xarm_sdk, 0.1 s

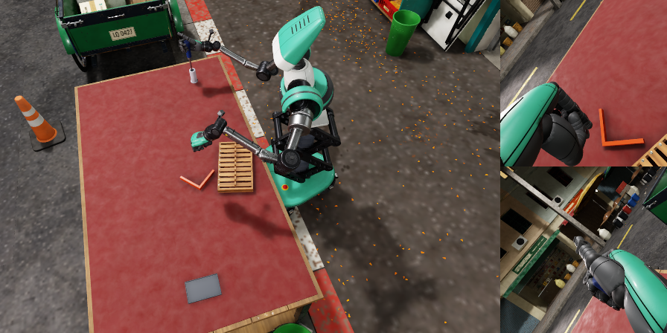R 687 -362 293, 70 71 11, 70 -71 10, 0, tips 67 95 80, 21 42 79, 5 36 74, -12 33 68, -28 42 73. L 542 350 261, 0 -1 -100, -97 26 0, 0, tips 21 -44 80, 17 -47 124, 6 -43 74, -9 -40 66, -23 -39 60. Base. Camera 344 1369 1579, -1 -56 -83, -100 5 -2
right.set_servo_cartesian([687.2, -362.4, 292.9, 41.5, -81.3, -176.3])
right.set_gripper_position(0)
right.move_thumb(66.5, 94.6, 79.7)
right.move_index(21.4, 42.4, 79.4)
right.move_middle(4.6, 35.8, 74.0)
right.move_ring(-11.9, 33.4, 67.9)
right.move_little(-28.3, 42.1, 72.5)
left.set_servo_cartesian([542.3, 349.6, 261.1, -179.9, -0.7, -105.2])
left.set_gripper_position(0)
left.move_thumb(21.2, -44.4, 80.3)
left.move_index(17.4, -46.7, 124.2)
left.move_middle(5.9, -43.4, 74.0)
left.move_ring(-9.5, -40.1, 66.1)
left.move_little(-22.5, -39.2, 59.6)
base.move(0.0, 0.0, 0.0)

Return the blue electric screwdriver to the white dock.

right.set_servo_cartesian([687.9, -363.9, 277.3, 42.2, -82.0, -177.5])
right.move_thumb(64.6, 96.0, 80.0)
right.move_index(21.6, 42.4, 74.5)
right.move_middle(4.7, 38.0, 67.4)
right.move_ring(-11.8, 35.6, 63.1)
right.move_little(-28.4, 42.4, 71.3)
left.set_servo_cartesian([542.1, 349.5, 261.3, -179.9, -0.7, -105.2])
left.move_thumb(20.6, -44.8, 81.1)
left.move_index(17.3, -48.8, 124.5)
left.move_middle(5.8, -43.4, 74.1)
left.move_ring(-9.5, -40.1, 66.2)
left.move_little(-22.6, -39.3, 59.6)
